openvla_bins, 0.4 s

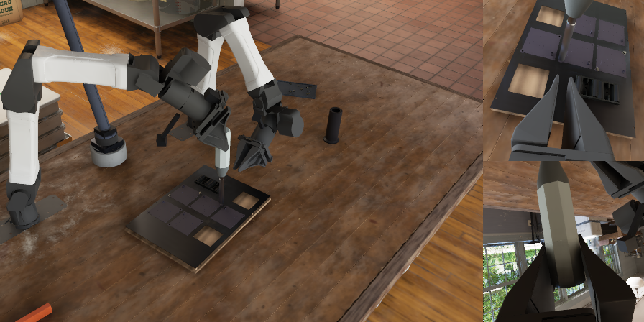R -43 -42 1174, 76 46 47, -12 -60 79, 34. L -9 15 1303, -46 83 -30, -86 -33 40, 12. Camera 883, 4 -80 -60

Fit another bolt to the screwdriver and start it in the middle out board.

128 129 130 127 128 128 81 128 128 128 128 128 128 40
